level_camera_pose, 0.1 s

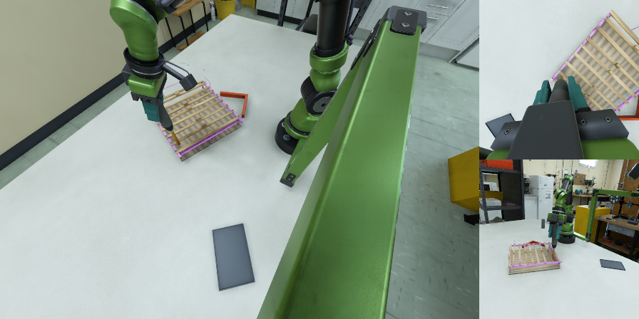R -228 319 323, -31 95 1, 2 0 100, 34. Camera 528, 0 88 47, 100 0 0
R443580331469595501502500600034

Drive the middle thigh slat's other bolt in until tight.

R443580331469595501502500600000
